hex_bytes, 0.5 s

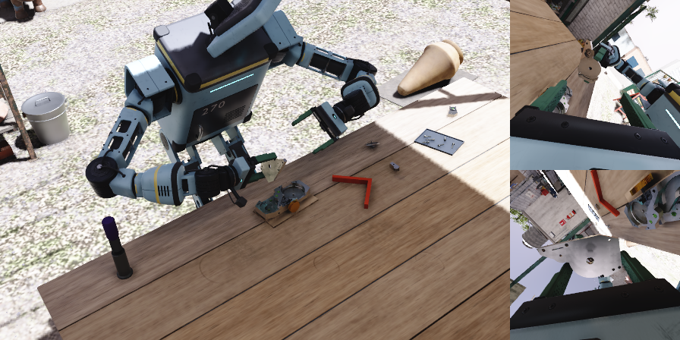R -54 1096 1409, 81 20 55, -38 89 24, 88. L 72 1062 1501, -82 18 -55, -53 -59 60, 99. Base. Camera 1288, -5 62 78, 100 8 0

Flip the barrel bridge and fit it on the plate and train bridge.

7316C9ABD9F56F493D4A07AD74F8606D09B9969194800800800
